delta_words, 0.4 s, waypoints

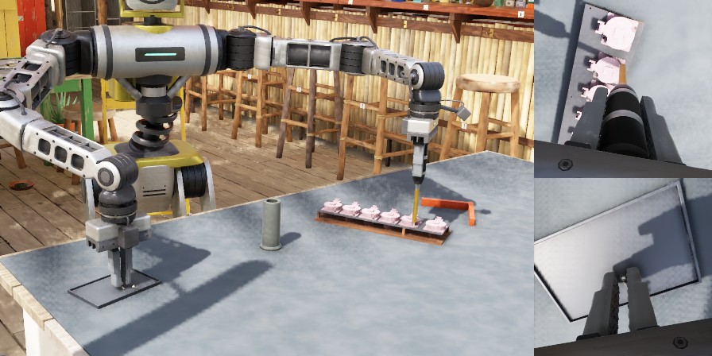R -262 565 1208, 0 100 0, 76 0 65, 10. L 354 422 1512, 1 100 0, -39 0 -92, 30. Base. Camera 589, 1 29 96, 100 -2 0

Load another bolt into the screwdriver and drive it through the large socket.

R left 1 down 9 away 1 ccw 1 L right 1 down 2 near 1 tipaway 0 close 30 B500500500
